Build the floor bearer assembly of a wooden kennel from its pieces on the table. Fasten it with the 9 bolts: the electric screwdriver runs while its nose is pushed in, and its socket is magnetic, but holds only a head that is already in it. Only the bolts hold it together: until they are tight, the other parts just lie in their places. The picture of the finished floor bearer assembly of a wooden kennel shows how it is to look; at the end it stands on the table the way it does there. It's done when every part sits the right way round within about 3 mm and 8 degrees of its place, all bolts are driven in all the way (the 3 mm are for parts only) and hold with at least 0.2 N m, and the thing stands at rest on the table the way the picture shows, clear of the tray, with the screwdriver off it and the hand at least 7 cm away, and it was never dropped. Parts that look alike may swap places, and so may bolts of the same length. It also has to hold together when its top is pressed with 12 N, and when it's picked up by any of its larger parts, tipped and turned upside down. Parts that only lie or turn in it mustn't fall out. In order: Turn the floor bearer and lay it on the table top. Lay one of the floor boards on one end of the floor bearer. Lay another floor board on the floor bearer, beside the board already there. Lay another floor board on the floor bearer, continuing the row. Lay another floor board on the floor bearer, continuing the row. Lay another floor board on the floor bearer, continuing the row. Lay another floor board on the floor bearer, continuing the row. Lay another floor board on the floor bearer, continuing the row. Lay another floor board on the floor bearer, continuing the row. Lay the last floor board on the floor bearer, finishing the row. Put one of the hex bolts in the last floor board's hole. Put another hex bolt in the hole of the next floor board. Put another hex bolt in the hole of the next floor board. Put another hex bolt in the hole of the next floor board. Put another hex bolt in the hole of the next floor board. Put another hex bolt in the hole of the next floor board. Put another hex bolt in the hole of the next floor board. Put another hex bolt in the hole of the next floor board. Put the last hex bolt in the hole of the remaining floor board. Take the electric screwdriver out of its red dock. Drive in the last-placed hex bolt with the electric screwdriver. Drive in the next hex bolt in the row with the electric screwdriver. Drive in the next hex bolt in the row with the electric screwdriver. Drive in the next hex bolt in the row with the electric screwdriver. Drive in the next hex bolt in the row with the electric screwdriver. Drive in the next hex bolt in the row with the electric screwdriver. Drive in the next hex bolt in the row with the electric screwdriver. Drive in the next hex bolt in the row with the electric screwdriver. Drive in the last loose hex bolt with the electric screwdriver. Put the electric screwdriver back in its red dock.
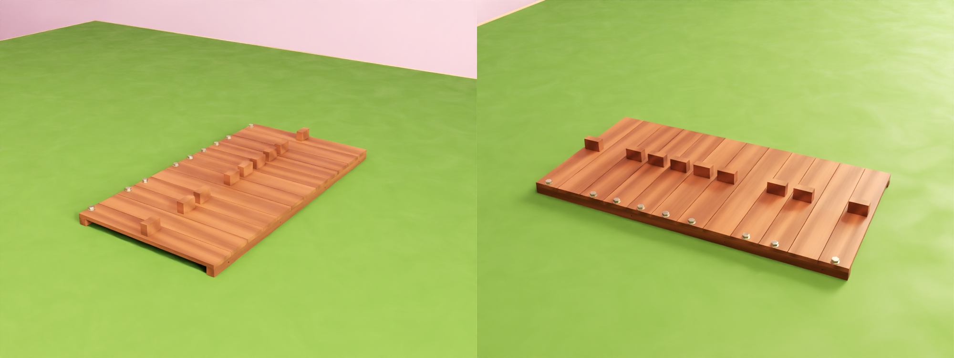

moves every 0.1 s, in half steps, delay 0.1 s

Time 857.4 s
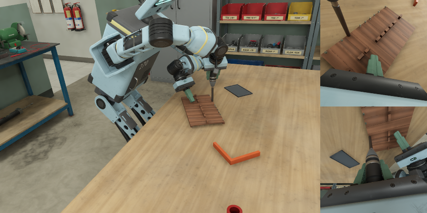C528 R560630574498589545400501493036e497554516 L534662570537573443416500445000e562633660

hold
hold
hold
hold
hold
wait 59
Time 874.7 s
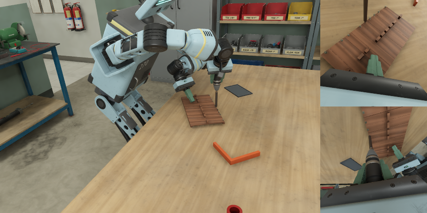C528 R561627554498589546400501494036e492557508 L534662570537573443416500445000e562633660

R499506498
R499510498e502498504
R501514497
R502514499
R500516500
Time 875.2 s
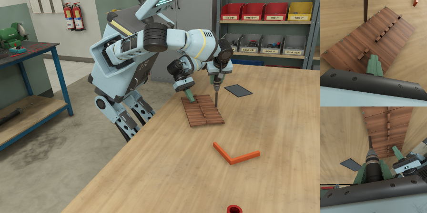C528 R561628554498589546400501494036e492557509 L534662570537573443416500445000e563634660

R500516500
R501516497
hold
hold
R500514500
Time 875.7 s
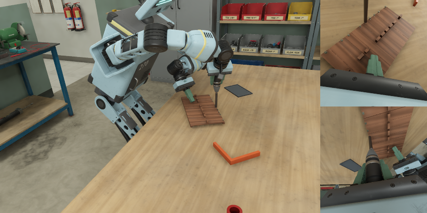C528 R561629554498589546400500494036e492558509 L534662570537573443416500445000e562634660

hold
hold
hold
hold
hold
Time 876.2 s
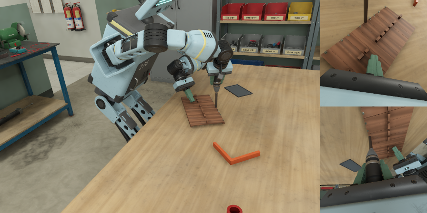C528 R561629554498589546400501494036e492557509 L534662570537573443416500445000e562634660

hold
hold
R502514499
hold
hold
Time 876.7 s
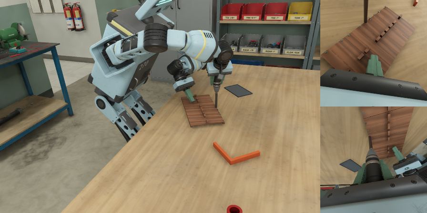C528 R561630554498589546400500494036e492558509 L534662570537573443416500445000e562634660

hold
hold
hold
hold
R500514500
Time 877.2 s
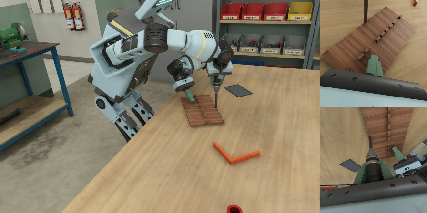C528 R561630554498589546400500494036e492558509 L534662570537573443416500445000e562634660

hold
hold
hold
hold
hold
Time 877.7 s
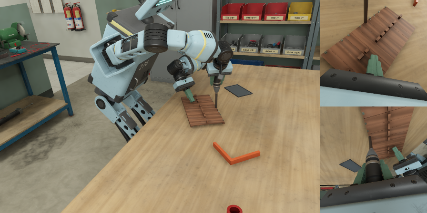C528 R561630554498589545400501494036e492558509 L534662570537573443416500445000e562634660

hold
hold
hold
hold
R500512500
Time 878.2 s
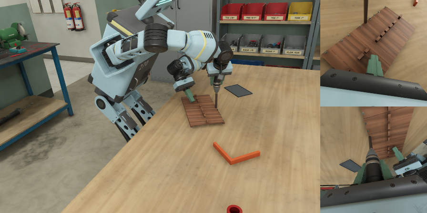C528 R561630554498589545400501494036e492558509 L534662570537573443416500445000e562634660

hold
hold
R502512499
hold
hold
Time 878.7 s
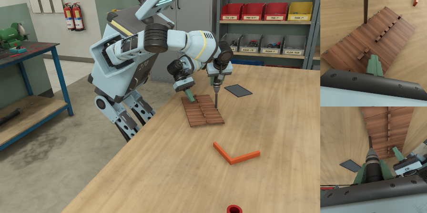C528 R561630554498589546400500494036e492558509 L534662570537573443416500445000e562634660

R500514500
hold
hold
hold
hold
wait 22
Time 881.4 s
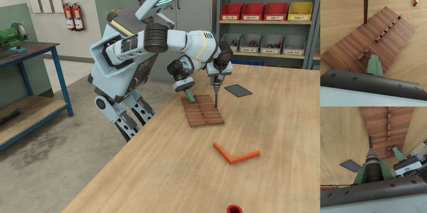C528 R561630554498589545400501494036e492558509 L534662570537573443416500445000e562634660

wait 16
R502512499
R502506499
R500500500
R500490500
R501484497
R502478490
R503476480
